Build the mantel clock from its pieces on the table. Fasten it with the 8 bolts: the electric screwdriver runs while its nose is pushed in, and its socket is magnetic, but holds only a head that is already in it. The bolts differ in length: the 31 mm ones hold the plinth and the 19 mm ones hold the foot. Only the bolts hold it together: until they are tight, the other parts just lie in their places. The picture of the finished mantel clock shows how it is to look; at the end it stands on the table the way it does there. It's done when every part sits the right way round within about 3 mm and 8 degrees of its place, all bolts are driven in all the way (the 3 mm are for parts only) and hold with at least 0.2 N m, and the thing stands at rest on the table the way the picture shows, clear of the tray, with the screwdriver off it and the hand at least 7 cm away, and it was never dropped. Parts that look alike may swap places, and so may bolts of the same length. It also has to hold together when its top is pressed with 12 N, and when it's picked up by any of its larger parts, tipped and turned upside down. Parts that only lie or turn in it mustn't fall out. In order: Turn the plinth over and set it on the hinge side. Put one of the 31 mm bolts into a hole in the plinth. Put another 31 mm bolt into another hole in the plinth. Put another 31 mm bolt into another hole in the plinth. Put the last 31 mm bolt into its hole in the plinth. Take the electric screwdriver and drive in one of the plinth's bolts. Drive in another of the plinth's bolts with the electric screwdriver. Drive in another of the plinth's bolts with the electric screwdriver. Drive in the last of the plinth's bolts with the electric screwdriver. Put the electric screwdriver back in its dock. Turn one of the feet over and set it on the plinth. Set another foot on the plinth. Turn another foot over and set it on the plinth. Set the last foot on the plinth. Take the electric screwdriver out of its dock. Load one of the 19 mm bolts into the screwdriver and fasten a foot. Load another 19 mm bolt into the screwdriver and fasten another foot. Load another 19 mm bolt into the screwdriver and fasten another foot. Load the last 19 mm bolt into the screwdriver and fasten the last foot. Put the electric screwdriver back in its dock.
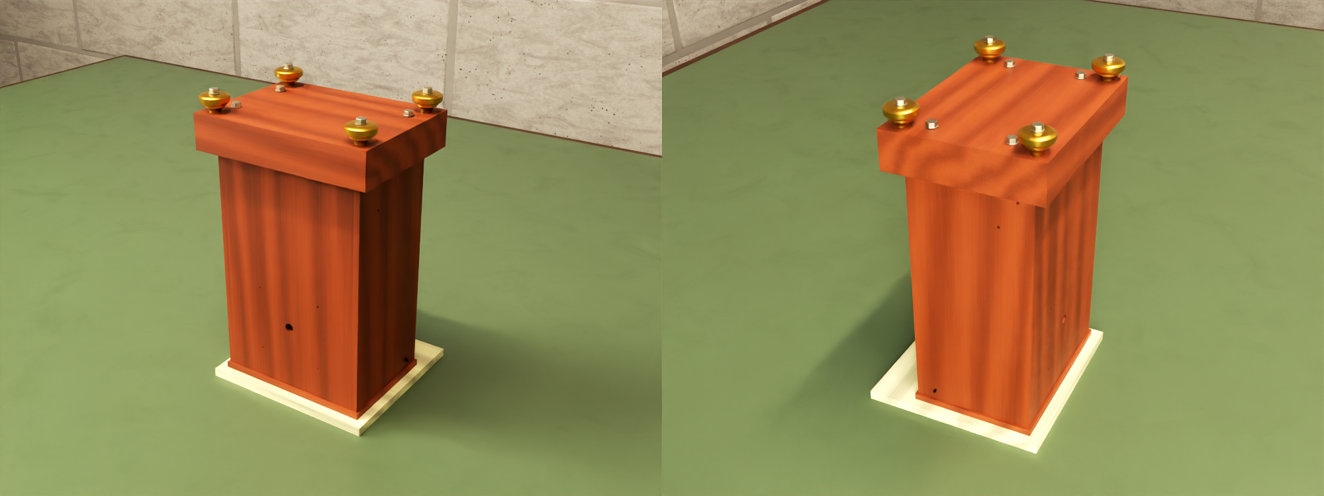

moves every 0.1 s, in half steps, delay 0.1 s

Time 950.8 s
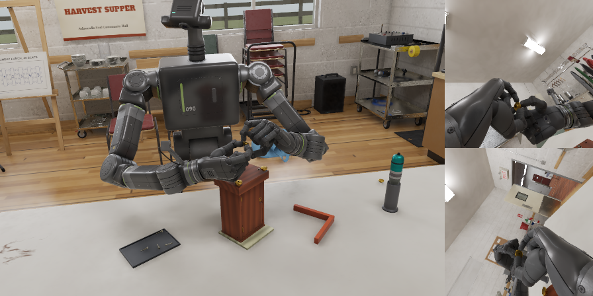C524 R513591454580462547551499414006t517533607i518561607m506545562r490543556l478542551e409632506 L509592452415527454524596512009t517470606i518437607m506455563r490457556l478458551e576633542

Lt500504501i500496501m500501504r500500503l500500502
Rt501504497 Li499496501m500502507r500501504l500501503
Lm500502507r500502507l501502506
Lm500500506l500501503
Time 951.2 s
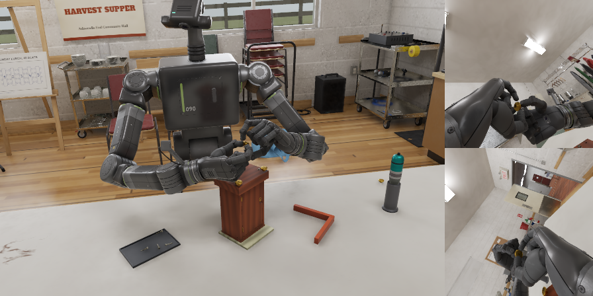C524 R513591454580462547551499414006t517533607i518561607m506545562r490543556l478542551e409632506 L509592452415527454524596512013t518473606i518433608m506457567r490458558l478459552e576633542

Lt500501500m500499505r500500504
Lr500500502l500500502
Lr500500502l500500502
Rt500504498
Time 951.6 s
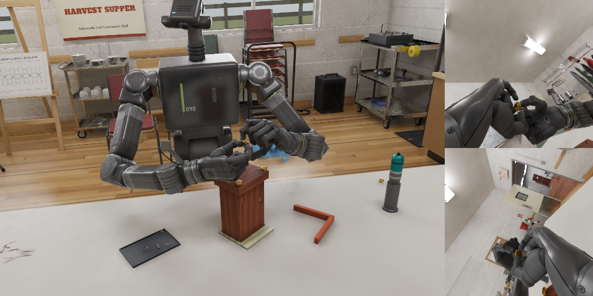C524 R513591454580462547551499414006t518533606i518561607m506545562r490543556l478542551e409632506 L509592452415527454524596512015t518475607i517432608m506456574r490459564l478460557e576633542

Lr500500502l500500502
Ri501496498 Ll501501502
hold
hold
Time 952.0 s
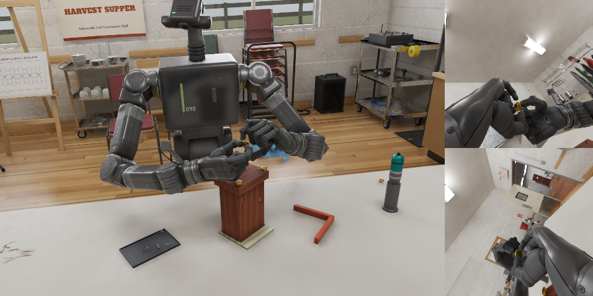C524 R513591454580462547551499414006t518532606i518561607m506545562r490543556l478542551e409632506 L509592452415527454524596512016t518475607i517432608m506456574r490459566l479461559e576633542

hold
hold
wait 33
R495498502 L501496503
R490502497 L506496505
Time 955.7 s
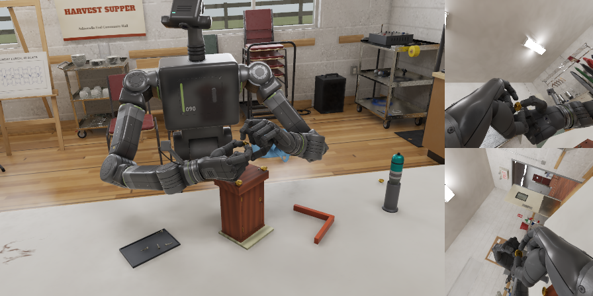C524 R513591454580462547551499414006t518532606i518561607m506545562r490543556l478542551e409632506 L509592452415527454524596512016t518475607i517432608m506456574r490459566l479461559e576633542

R479506494495500502500 L522490514
R469512491489496508500 L540486523
R471514499482494513500 L563490535
R482512513475490519500 L580502545e538496553
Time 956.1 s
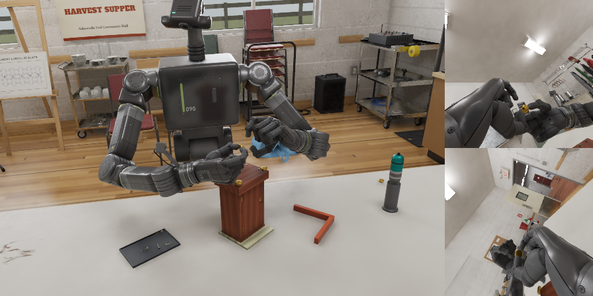C524 R508594452580468550552497415006t518532606i518561607m506545562r490543556l478542551e406631506 L516590455415527454524596512016t518475607i517432608m506456574r490459566l479461559e581633547

R492510525471488521500 L589512550e526506558
R496506525471490521500 L593518552
R499504524469490520500e480464478 L590524553501502498500e507516553
R499504524469488520500 L591528551505500496500
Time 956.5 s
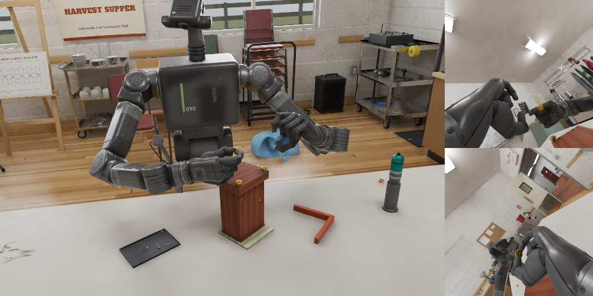C524 R507597457579488560559489420006t518532606i518561607m506545562r490543556l478542551e402626503 L533593464415527454524596512016t518475607i517432608m506456574r490459566l479461559e585634557

R500502522470488523500 L589530550510498489500
R500502522470488523500 L588528552514496480500
R502500523471488521500 L586526551520494474500
R502500521471490521500 L587528549525492468500
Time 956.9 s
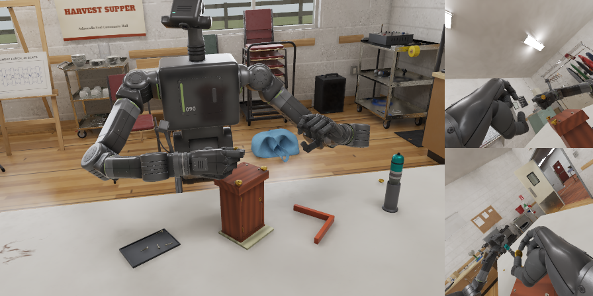C524 R507599462573518566569482430006t518532606i518561607m506545562r490543556l478542551e399617497 L555601476420539454533592520016t518475607i517432608m506456574r490459566l479461559e594629573

R502500521468490522500 L585528548527490464500
R501500521469488520500 L584528547528490463500e550420561
R502502521471488521500 L584530547532490460500
R504502522471490521500 L581534548533490458500
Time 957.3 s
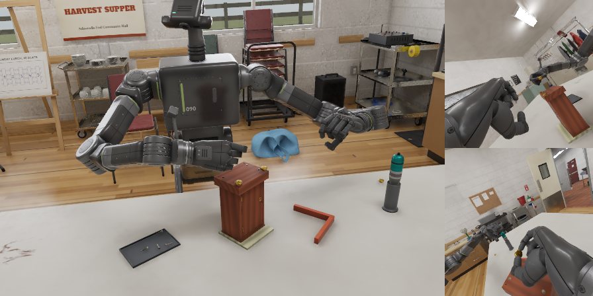C524 R508601466564541565576479439006t518532606i518561607m506545562r490543556l478542551e399611494 L573608485434563458550578538016t518475607i517432608m506456574r490459566l479461559e602617584

R504502522469490520500 L579536547533488458500
R503502524468488522500 L580536545532488460500
R504502522470488523500 L579538543530490459500
R506502523471490521500 L577540544529490461500
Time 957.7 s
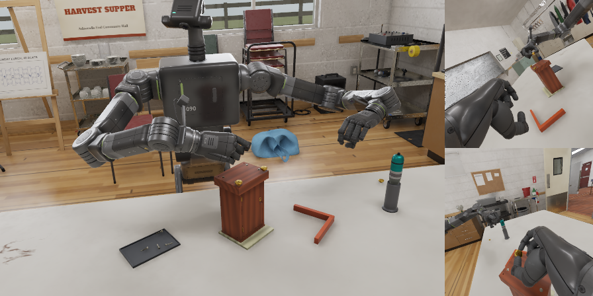C524 R509603471548567557585480451006t518532606i518561607m506545562r490543556l478542551e399601490 L594618497464589474566544560016t518475607i517432608m506456574r490459566l479461559e608602593

R506504523471490521500 L575542543528490463500
R505504525471488521500 L574544545526490466500e505476512
R505504525471488521500 L576546545524492470500
R505508525469490520500e514456487 L576548548520494474500
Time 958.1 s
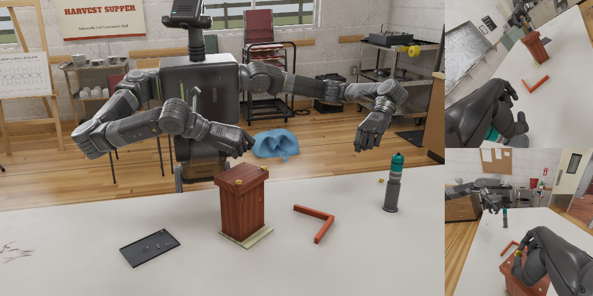C524 R510605475532584544591485462006t518532606i518561607m506545562r490543556l478542551e402593487 L612628507490599491569513571016t518475607i517432608m506456574r490459566l479461559e609598596

R505510525469490520500 L576552548514496482500
R504512527470488523500 L576556548507498490500
R506514528471488521500 L573558546
R506520528471490521500 L568562546e498502499
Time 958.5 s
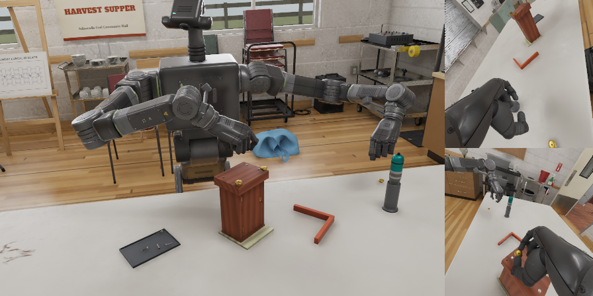C524 R510608480516595528595492471006t518532606i518561607m506545562r490543556l478542551e405586485 L627639516500600500568500574016t518475607i517432608m506456574r490459566l479461559e608599597

R505528521476492517500 L555564542
R501532512484494510500 L542564537
R499530506493496505500 L519558528
R497518501 L501546516
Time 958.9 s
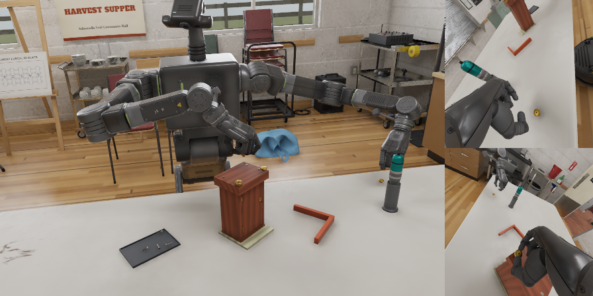C524 R511614483503599512598500478006t518532606i518561607m506545562r490543556l478542551e408582484 L640653525500600500568500574016t518475607i517432608m506456574r490459566l479461559e608601597

R497508501 L494530508
L495516504
L496506503
hold
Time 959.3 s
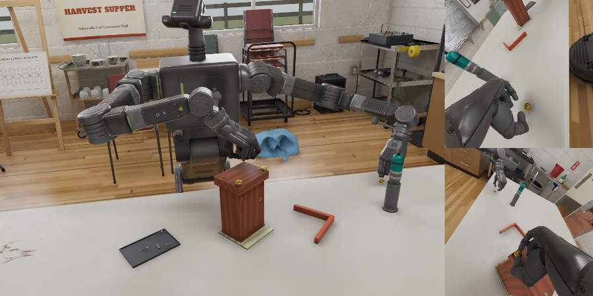C524 R511617483502599511598500479006t518532606i518561607m506545562r490543556l478542551e409583485 L640661527501600500568500574016t518475607i517432608m506456574r490459566l479461559e606604597

hold
hold
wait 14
R498498499502500501500
R500500500504500502500
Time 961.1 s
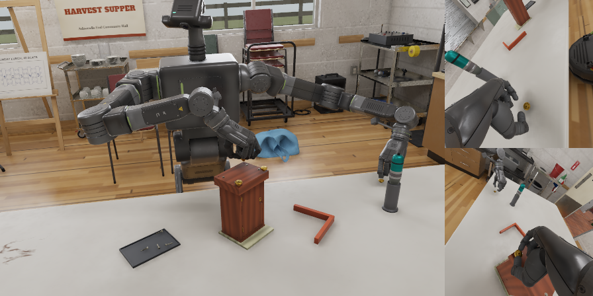C524 R511617483502599511598500479006t518532606i518561607m506545562r490543556l478542551e409584485 L640661527501600500568500574016t518475607i517432608m506456574r490459566l479461559e606604597

R500502500507500504500
R498504499511500505500
R499504497511500505500
R501504498509500505500
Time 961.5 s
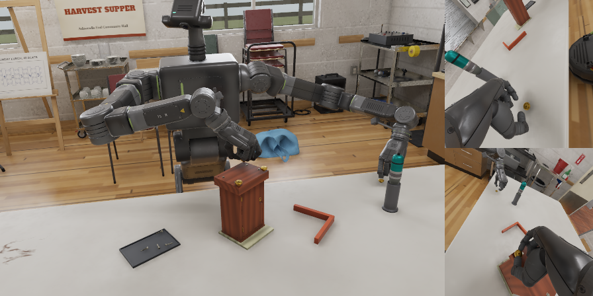C524 R512618483499599517598505479006t518532606i518561607m506545562r490543556l478542551e410584484 L640661527501600500568500574016t518475607i517432608m506456574r490459566l479461559e606604597

R500504500505500503500
R498502499
hold
hold
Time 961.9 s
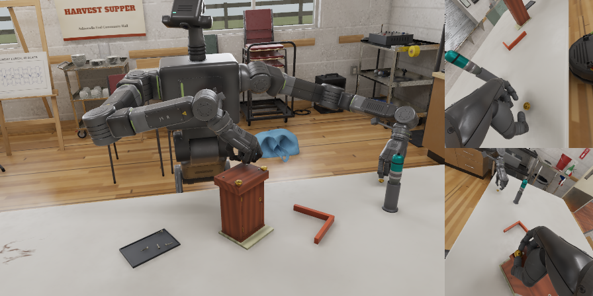C524 R512619483497598520598507479006t518532606i518561607m506545562r490543556l478542551e412584484 L640661527501600500568500574016t518475607i517432608m506456574r490459566l479461559e606604597

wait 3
Rt500502499i500498499
Rt500499500i500499500
Ri500501500
Rt500498500i500502500
Rt500498500i500503500
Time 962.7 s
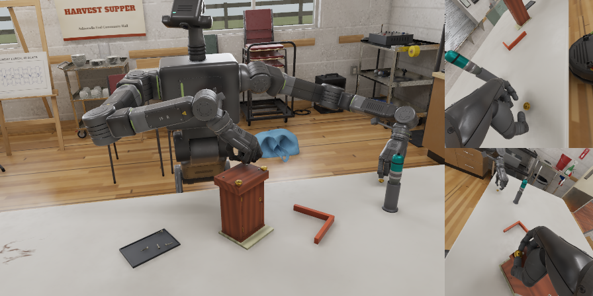C524 R512619483497598520598507479007t518532606i518562607m506545562r490543556l478542551e412584484 L640661527501600500568500574016t518475607i517432608m506456574r490459566l479461559e606604597

Rt500498500m500499504r500499504l500498503
Rt499495501i499505501m500498507
Rt500496500m500499508r500498507l501498506
Rt500497500m500500506r500500504l500500504
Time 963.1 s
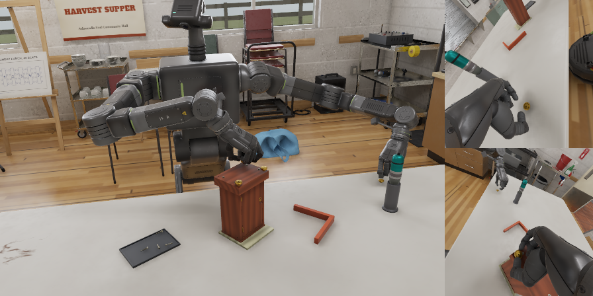C524 R512619483497598520598507479011t517529606i518565607m507544566r490542559l478540553e412584484 L640661527501600500568500574016t518475607i517432608m506456574r490459566l479461559e606604597

Rm500500505r500501503l501500502
Rr500500502l500500502
hold
hold
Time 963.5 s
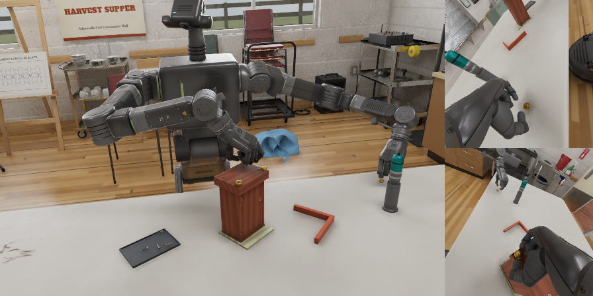C524 R512619483497598520598507479015t517526606i517568608m506543574r490542564l478540557e412584484 L640661527501600500568500574016t518475607i517432608m506456574r490459566l479461559e606604597

Rr500499501l500500501
hold
Rr500499501l501500501
Rr500500501
Rr500500501
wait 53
L497500501
L495504502
L494510504
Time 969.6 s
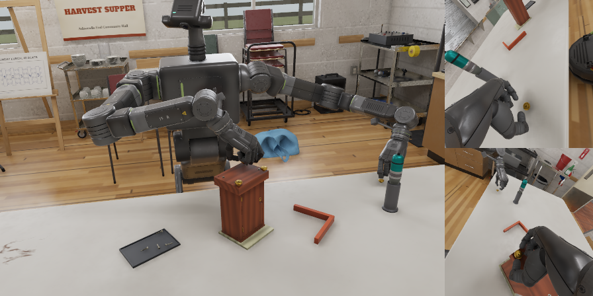C524 R512619483497598520598507479015t517526606i517568608m506543574r490540566l479540559e412584484 L640662527501600500568500574016t518475607i517432608m506456574r490459566l479461559e606604597

L492516503e498502504
L492520503
L491520504
R497498501 L494516504
